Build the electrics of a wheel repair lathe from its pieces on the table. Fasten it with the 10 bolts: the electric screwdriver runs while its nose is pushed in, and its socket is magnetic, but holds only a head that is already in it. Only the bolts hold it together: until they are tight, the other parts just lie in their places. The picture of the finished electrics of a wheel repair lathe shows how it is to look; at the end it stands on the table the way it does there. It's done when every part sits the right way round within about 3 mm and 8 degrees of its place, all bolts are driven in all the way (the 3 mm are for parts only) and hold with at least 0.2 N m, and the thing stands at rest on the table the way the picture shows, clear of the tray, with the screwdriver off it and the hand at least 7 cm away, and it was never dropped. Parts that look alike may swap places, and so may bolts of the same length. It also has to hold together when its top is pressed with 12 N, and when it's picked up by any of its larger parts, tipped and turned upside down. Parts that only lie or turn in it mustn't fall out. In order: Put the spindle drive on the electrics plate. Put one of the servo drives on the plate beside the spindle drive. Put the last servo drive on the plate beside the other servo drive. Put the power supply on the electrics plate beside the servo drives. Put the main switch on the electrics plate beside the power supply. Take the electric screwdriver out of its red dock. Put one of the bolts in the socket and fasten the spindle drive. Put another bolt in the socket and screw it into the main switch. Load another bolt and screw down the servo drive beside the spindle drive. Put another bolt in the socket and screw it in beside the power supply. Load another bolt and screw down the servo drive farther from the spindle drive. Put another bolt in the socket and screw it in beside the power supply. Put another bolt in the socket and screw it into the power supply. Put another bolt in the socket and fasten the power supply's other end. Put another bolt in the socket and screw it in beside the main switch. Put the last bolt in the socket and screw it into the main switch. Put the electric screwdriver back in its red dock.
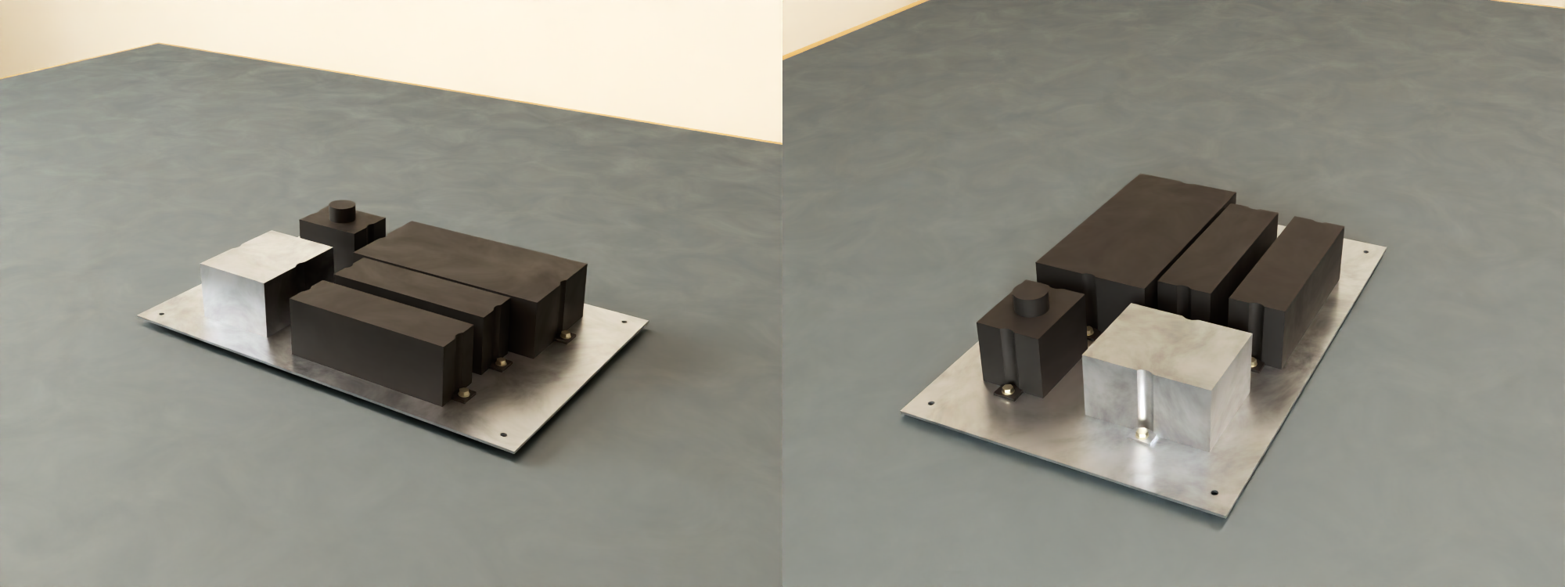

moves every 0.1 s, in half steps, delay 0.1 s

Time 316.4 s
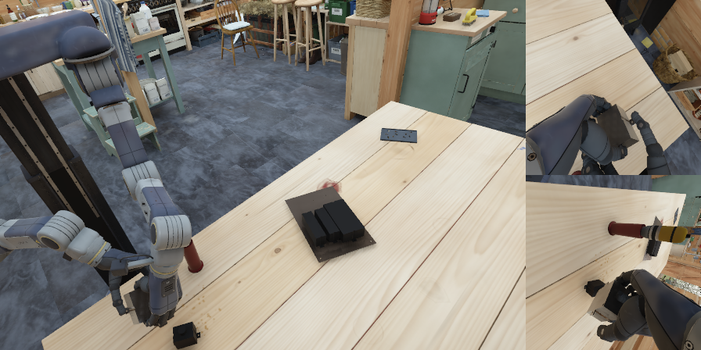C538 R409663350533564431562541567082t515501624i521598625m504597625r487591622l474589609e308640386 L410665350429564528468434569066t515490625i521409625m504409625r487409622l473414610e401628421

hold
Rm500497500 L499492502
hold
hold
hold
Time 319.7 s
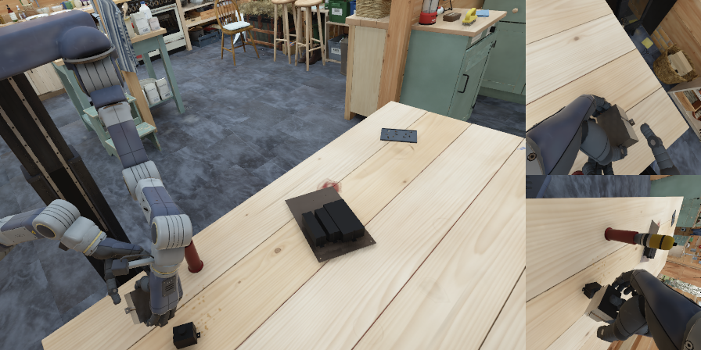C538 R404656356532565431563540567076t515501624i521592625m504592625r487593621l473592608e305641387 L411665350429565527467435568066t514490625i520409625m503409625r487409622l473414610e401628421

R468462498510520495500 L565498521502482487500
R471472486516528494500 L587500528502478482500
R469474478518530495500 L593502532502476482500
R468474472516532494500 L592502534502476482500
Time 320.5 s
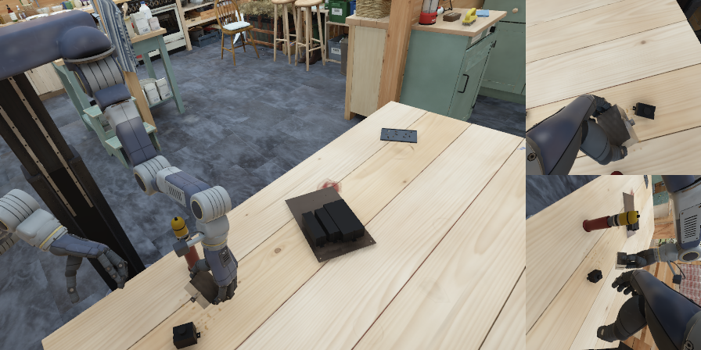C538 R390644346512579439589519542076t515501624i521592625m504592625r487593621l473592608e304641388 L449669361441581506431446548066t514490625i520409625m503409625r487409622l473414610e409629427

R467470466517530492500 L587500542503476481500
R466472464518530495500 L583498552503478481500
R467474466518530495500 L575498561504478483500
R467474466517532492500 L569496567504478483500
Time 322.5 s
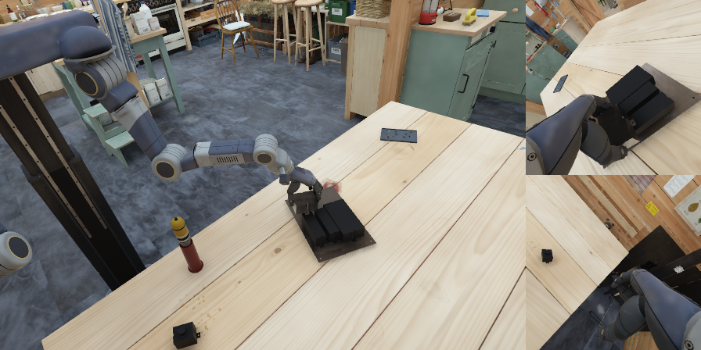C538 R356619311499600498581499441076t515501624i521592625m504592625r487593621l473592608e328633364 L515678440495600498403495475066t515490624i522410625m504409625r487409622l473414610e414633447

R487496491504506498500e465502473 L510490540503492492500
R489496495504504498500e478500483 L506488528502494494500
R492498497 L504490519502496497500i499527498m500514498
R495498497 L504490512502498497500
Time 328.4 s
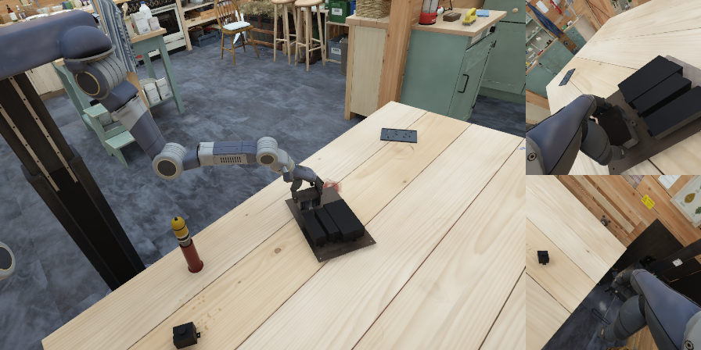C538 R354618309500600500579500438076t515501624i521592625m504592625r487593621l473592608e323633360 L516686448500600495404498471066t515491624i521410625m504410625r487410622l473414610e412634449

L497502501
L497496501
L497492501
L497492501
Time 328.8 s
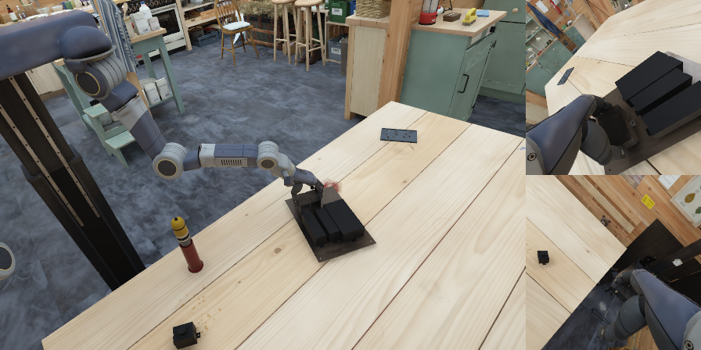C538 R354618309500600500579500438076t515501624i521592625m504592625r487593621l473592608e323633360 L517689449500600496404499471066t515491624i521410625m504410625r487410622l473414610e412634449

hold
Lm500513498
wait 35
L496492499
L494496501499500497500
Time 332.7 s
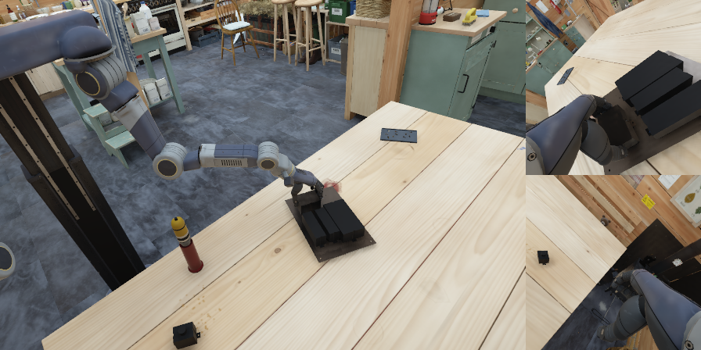C538 R354618309500600500579500438076t515501624i521592625m504592625r487593621l473592608e323633360 L517689449500600496404499471066t515491624i521410625m504410625r487410622l473414610e413634449

L496498499
L498496499
L498494499
hold
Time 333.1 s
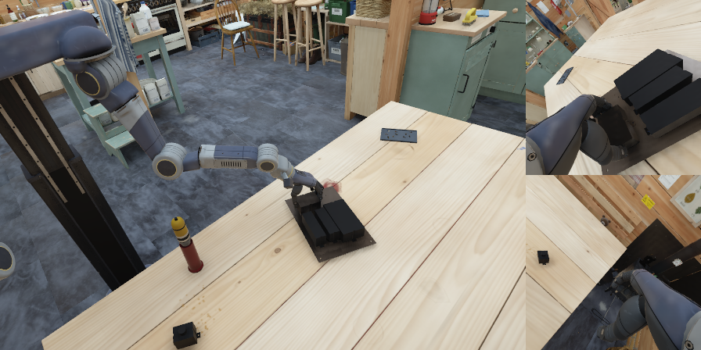C538 R354618309500600500579500438076t515501624i521592625m504592625r487593621l473592608e323633360 L517691448501600495404499471066t515491624i521410625m504410625r487410622l473414610e412634449

L496490502
L495490504
L493490503
Lr501507501
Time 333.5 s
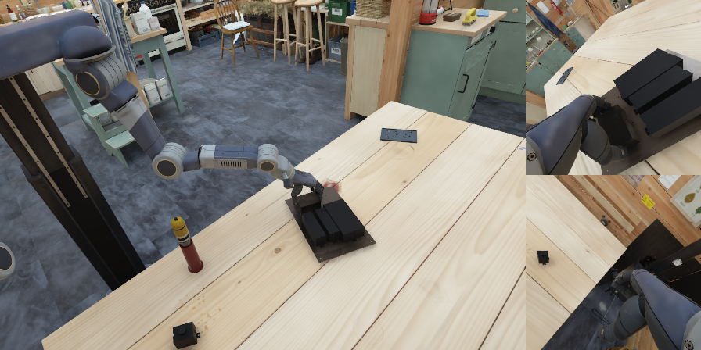C538 R354619309500600500579500438076t515501624i521592625m504592625r487593621l473592608e323633360 L517691449501600495404500471066t515491624i521410625m504410625r487410622l473414610e412634449

L493490500
L494492498
Lr501506500
L494494501t503457489m500514499
L496496502i499527497
L497498501r500506500
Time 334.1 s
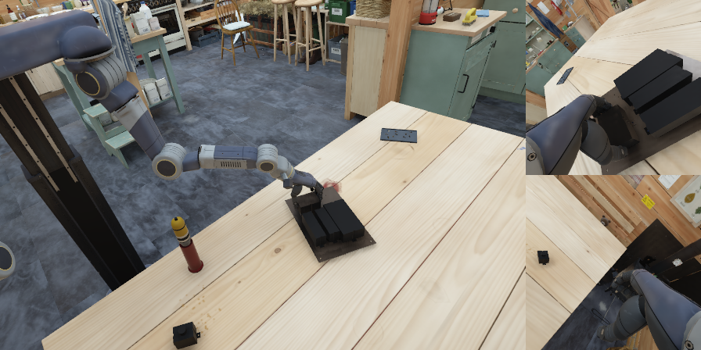C538 R354618309500600500579500438076t515501624i521592625m504592625r487593621l473592608e323633360 L517691449501600495404500471066t515491624i521410625m504409625r488409622l473414610e412634449

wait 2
Lt503458489
L494498501i500526497
Lm500513498
hold
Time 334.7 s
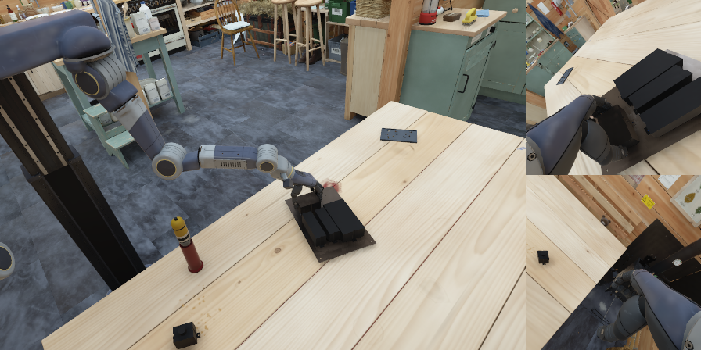C538 R354619309500600500579500438076t515501624i521592625m504592625r487593621l473592608e323633360 L516691449501600495404500471066t515491624i521410625m504409625r487409622l473414610e412634449

hold
Li499526498
Lt502459490
hold
hold
hold
Lt502459489
hold
Lt502458489
Lt503457488i499527497m500514498
Lr501507500
hold
hold
hold
hold
hold
hold
hold
Lt502458489
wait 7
Lr500506500
hold
hold
Lt503458489r500507500
hold
hold
hold
hold
L497498501498500499500
hold
L496498499500500500500
Lt502459490i499525498m501513499
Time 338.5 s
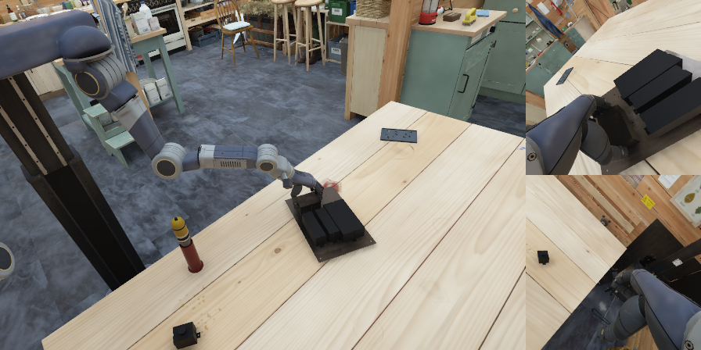C538 R354618309500600500579500438076t515501624i521592625m504592625r487593621l473592608e323633360 L517691449502600495404500471066t515491624i521410625m504410625r487410622l473414610e412634449

Lt501480498i500512500m500506500r500503500
Lt500501500i501500500m499500500r500499500
Lt500502500i500499500m500499500r500498500l500498500
Lt500503500i500498500m500497500r500497500l501500500
Lt500503500i500497500m500497500r500496500l500497499
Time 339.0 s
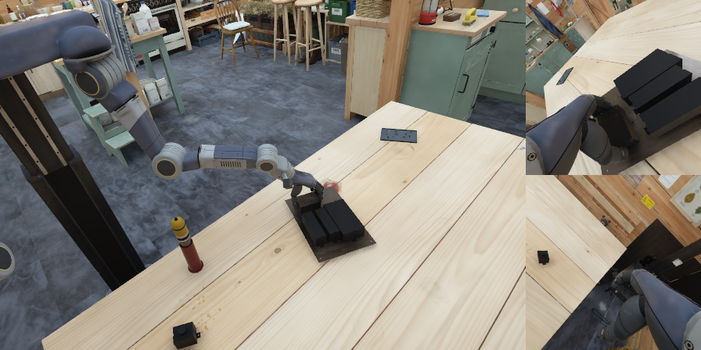C538 R354618309500600500579500438076t515501624i521592625m504592625r487593621l473592608e323633360 L516691449501600495404500471071t515493624i522408625m503408625r487408622l473412610e412634449

Lt500510499i500492500m500492500r500492500l499492497
Lt500510500m500491500r500493500l499491497
L499498502t500506500m500495500r501497500
Lt500501500i499502500m501501500r501502500
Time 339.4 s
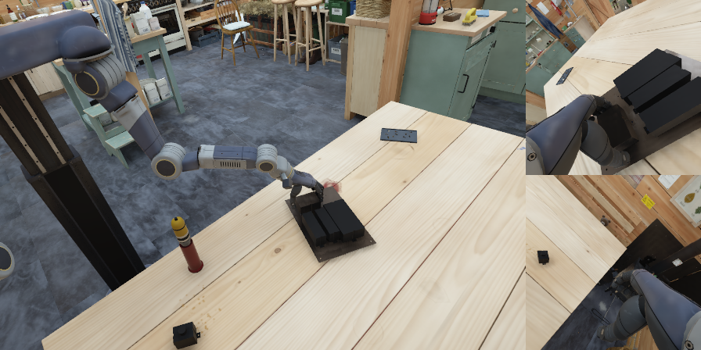C538 R354619309500600500579500438076t515501624i521592625m504592625r487593621l473592608e323633360 L516691448501600495404500471087t515502624i522400625m503400625r487400622l472406607e412634449

Lt500498500i499505500m501505500r500505500
Li500505500m500506500
Lm500504500
hold
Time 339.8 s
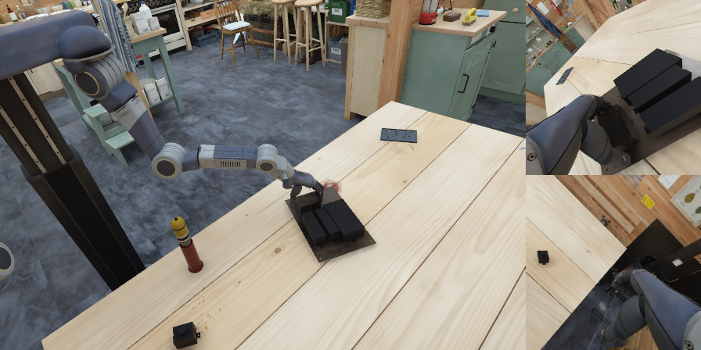C538 R354619309500600500579500438076t515501624i521592625m504592625r487593621l473592608e323633360 L516691449501600495404500471082t515502624i521405625m504405625r487404622l472404606e412634449

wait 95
R501502503500502500500t500501500 L497494501
R518516509500506500500 L497476501
R537532520500510500500i500499500r500499500l499501500 L496456499
R553544525500514500500m500499500 L492440495
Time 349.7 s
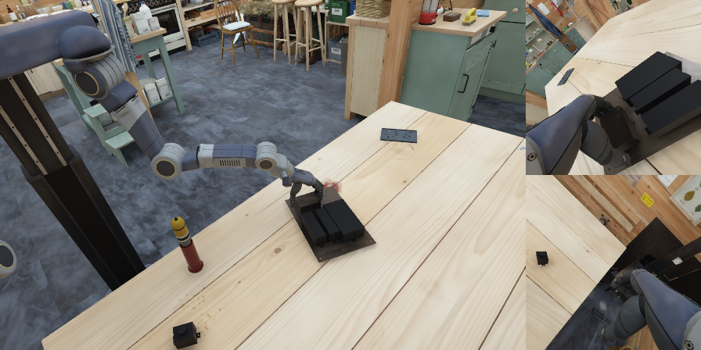C538 R358622311500600501576501435075t515502624i521592625m504592625r487593621l473592608e322635364 L516686448502600495404500471082t515502624i521405625m504405625r487404622l472404606e411634449

R565548528500518500500i500499500m499500500 L484432487500502500500
R570552532498518499500t500501500m500499500 L471434479500516500500
R569552533498518499500i500499500r500499500 L459440471500530500500
R567550532500518500500t500505501i500496501m500498500 L449442462502536501500
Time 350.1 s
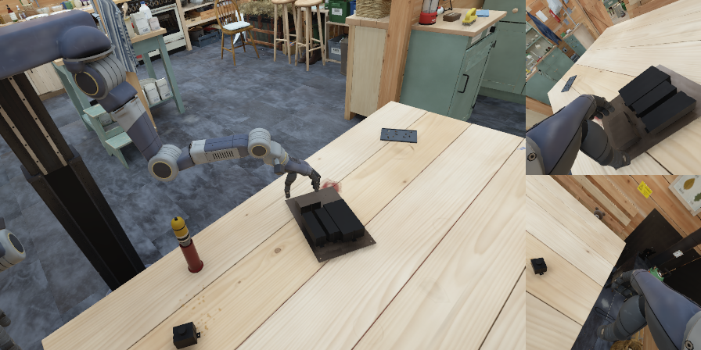C538 R374633318499600500566501425074t515502624i521591625m504591625r487592621l472593608e319638374 L510672444501600495402501482082t515502624i521405625m504405625r487404622l472404606e407636449

R566550531500516500500t500501500i500499500m500499500l500499500 L441440452502536501500
R566552531498516499500t500505500i500497500m500499500 L437440450502538501500
R566552531499518497500t501508500i500496500m500498500 L435440450500538500500
R566550531499518497500t500498500i500501500m500499500 L435440450500538500500
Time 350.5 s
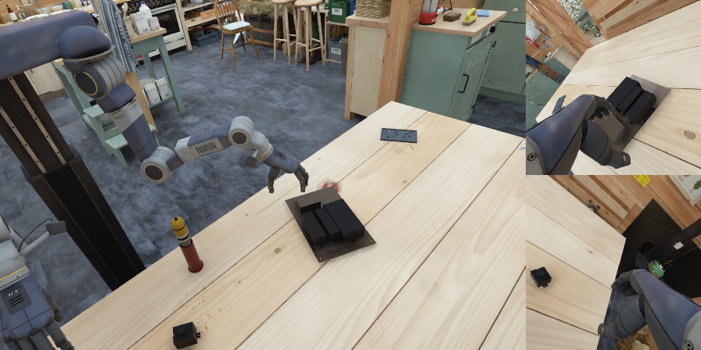C538 R389645324499600500556501417066t515508625i521587625m504590625r487591621l472592608e318639378 L497659433501600496401501510082t515502624i521405625m504405625r487404622l472404606e401638451

R566550531500518500500 L435442450502538501500
R566550531500518500500m500501500 L436440451502538501500
R567552532499516497500 L438440452500538500500
R567552532499516497500 L438442452500538500500
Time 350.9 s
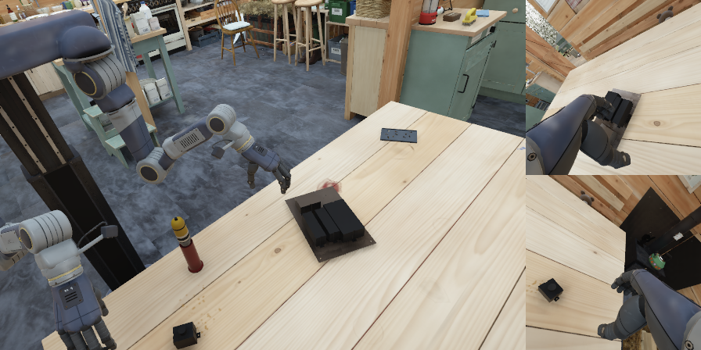C538 R402655330499600500546501411071t515504625i521590625m504590625r487591621l472592608e322638378 L485648424500600497406501534082t515502624i521405625m504405625r487404622l472404606e399639451

R566552534500518500500 L438442452502538501500
R565552533500518500500 L438440452503538499500
R563552532500518500500 L438440452503538499500
R556542527499516497500 L436440451502538501500
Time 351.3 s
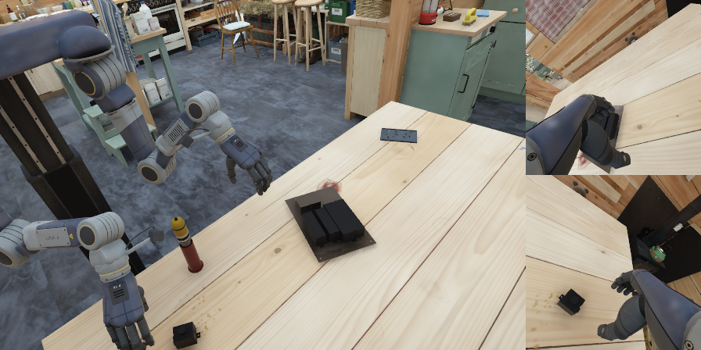C538 R419669338499600500532501405071t515503625i521590625m504590625r487591621l472592608e334634377 L470634412501600499422501562082t515502624i521405625m504405625r487404622l472404606e401638449

R546530521499512497500 L439440451500538500500
R532522516501508498500 L445448457500534500500
R523516513500506500500 L455458466502526501500
R514510507 L467468474502520501500
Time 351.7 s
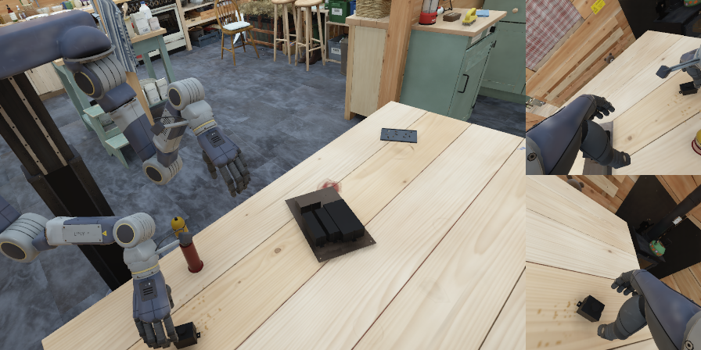C538 R427674342499600500525500403071t515503625i521590625m504590625r487591621l472592608e342630377 L459623403501600500439501579082t515502624i521405625m504405625r487404622l472404606e408635445

R510506507501502498500 L475476479499514502500
R507504504501502498500 L483484486499510502500
R502504501 L488488492500506500500
L491492496500504500500
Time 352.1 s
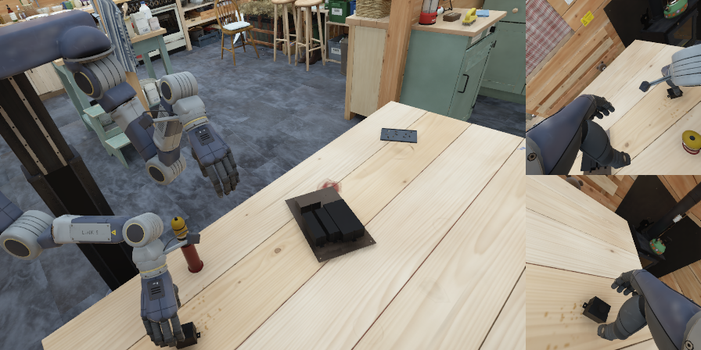C538 R429676343499600500523500403071t515503625i521590625m504590625r487591621l472592608e344629377 L455619400500600500446500584082t515502624i521405625m504405625r487404622l472404606e411633442

hold
hold
L497498501
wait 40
R497504501
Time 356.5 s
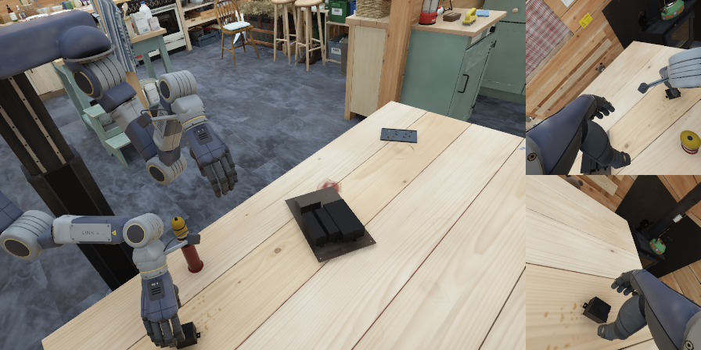C538 R429676343500600500524500403071t515503625i521590625m504590625r487591621l472592608e344629377 L455619400500600500447500585082t515502624i521405625m504405625r487404622l472404606e411633442

R499526502498500499500
R500548500
R499550502
R499542502
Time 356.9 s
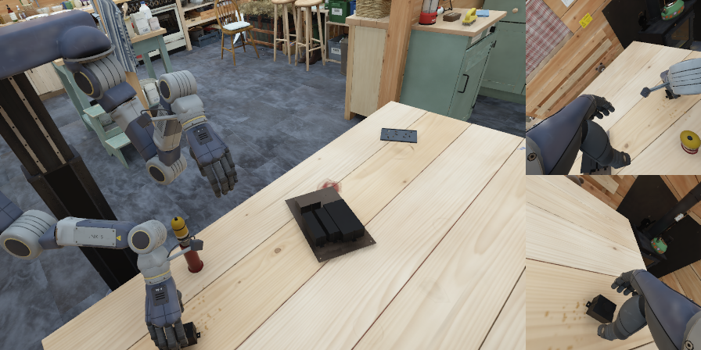C538 R429684343500600500523500403071t515503625i521590625m504590625r487591621l472592608e344629378 L455619400500600500447500585082t515502624i521405625m504405625r487404622l472404606e411633442

R497534501
R497528501
R497514501
hold
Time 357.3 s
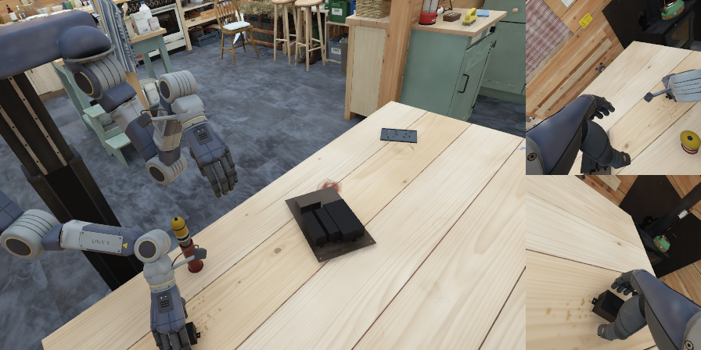C538 R429690343500600500524500403071t515503625i521590625m504590625r487591621l472592608e345628378 L455619400500600500447500585082t515502624i521405625m504405625r487404622l472404606e411633442

R497498501
hold
Rt500507500i500492500m500492500r500491500l500487501
Rt500510500i500488500m500488500r500487500l500484501
Rt500510500i500488500m500488500r500487500l500486501
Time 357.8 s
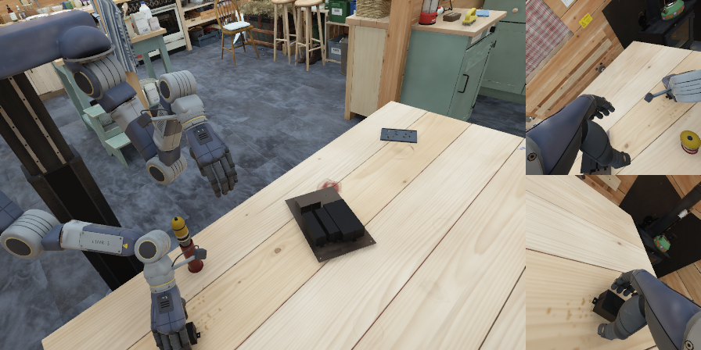C538 R429690343500600499524500403059t515509625i521583626m504583626r487583621l472581609e345628378 L455619400500600500447500585082t515502624i521405625m504405625r487404622l472404606e411633442

Rt500509500i500488500m500488500r500488500l500487500
Rt500509500i500488500m500488500r500488500l501494500
Rt500510500i500489500m500488500r500489500l501495500
Rt500511500i500501500m500494500r500496500l500497500
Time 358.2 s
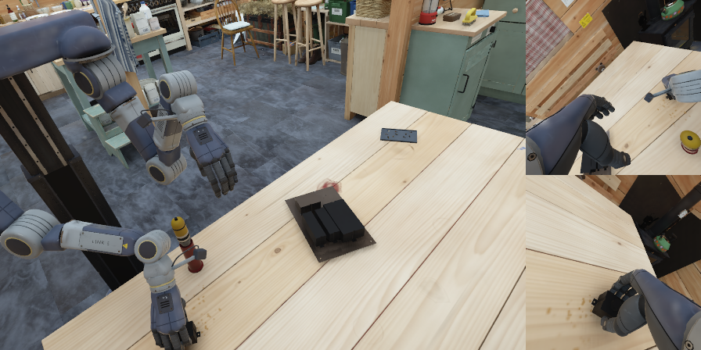C538 R429690343500600499524500403036t515518625i521569626m504569626r487569621l473570609e345628378 L455619400500600500447500585082t515502624i521405625m504405625r487404622l472404606e411633442

Rt501506499i500497499m500499499l500496500
Rt501520495i499490497m500496498r501498500
Rt502531490i499482495m500492496r501496499 L497498501
Rt502534488i499481494m500490496r501495499
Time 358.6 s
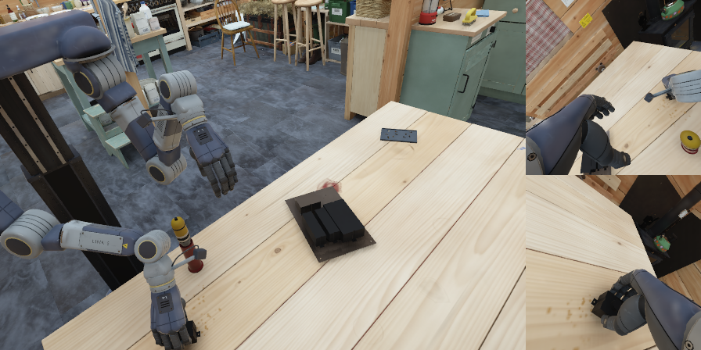C538 R429690343500600500524500403034t516521625i521569625m504569626r488569622l473566609e345628378 L455619400500600500447500585082t515502624i521405625m504405625r487404622l472404606e411633442

Rt502534488i499479494m501487496l500498500
Rl500497500
hold
Rr500495499
Rm500488496
hold
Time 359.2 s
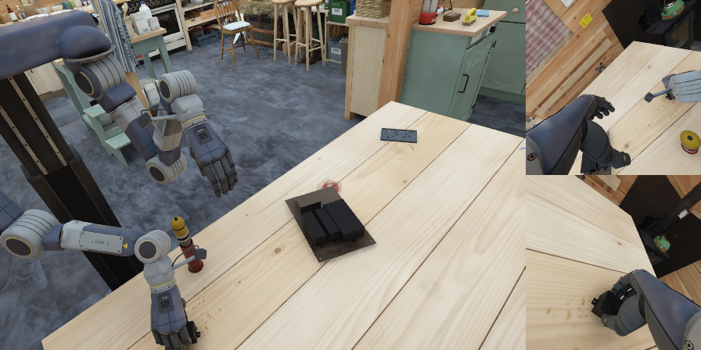C538 R429690343500600499524499403033t516521624i520569626m504569626r487568622l473563609e345628378 L455619400500600500447500585082t515502624i521405625m504405625r487404622l472404606e411633442

Rt501533489
Ri500480494m501489496
Rt500532489
hold
Rt500531490i500481494
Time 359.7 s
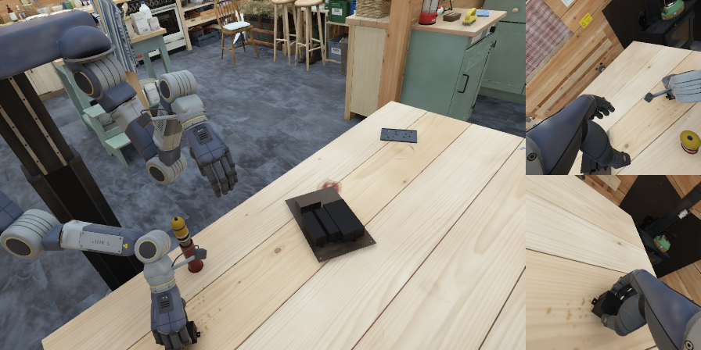C538 R429690343500600499524499403033t516521624i521569626m504568626r487568622l473563609e345628378 L455619400500600500447500585082t515502624i521405625m504405625r487404622l472404606e411633442

hold
hold
Ri499482495
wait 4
Rt499531490
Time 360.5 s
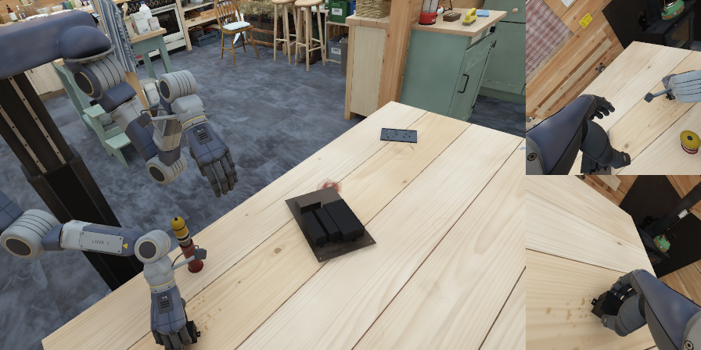C538 R429690343500600499523499403033t516521624i522569626m504568626r487568622l473563609e345628378 L455619400500600500447500585082t515502624i521405625m504405625r487404622l472404606e411633442

hold
hold
hold
hold
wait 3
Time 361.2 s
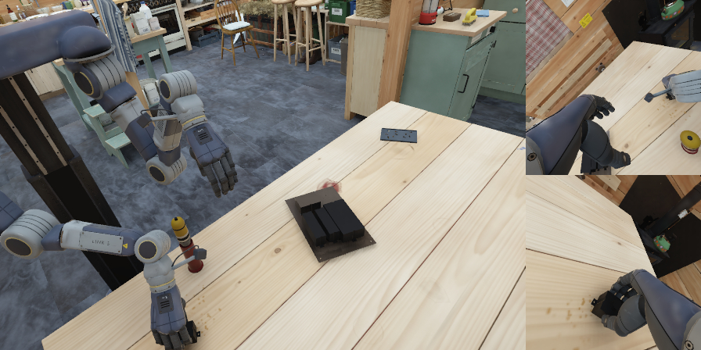C538 R429690343500600499523499403033t515520624i522568626m504568626r487568621l473563609e345628378 L455619400500600500447500585082t515502624i521405625m504405625r487404622l472404606e411633442

hold
Rr500495498
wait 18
Rt501531491
hold
hold
hold
hold
